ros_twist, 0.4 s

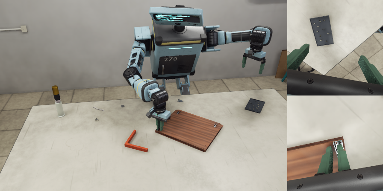R 661 -211 30, 0 0 -100, -64 -77 0, 11. L 432 400 251, 0 0 -100, -87 -50 0, 110. Base. Camera 1870 -394 995, -85 7 -52, 10 99 -3

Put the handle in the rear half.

right_twist: {linear: {x: -0.001, y: -0.001, z: 0.016}, angular: {x: 0.00, y: 0.00, z: 0.00}}
right_gripper: {position: 0.015}
left_twist: {linear: {x: 0.000, y: 0.000, z: 0.000}, angular: {x: 0.00, y: 0.00, z: 0.00}}
left_gripper: {position: 0.110}
cmd_vel: {linear: {x: 0.000, y: 0.000}, angular: {z: 0.000}}
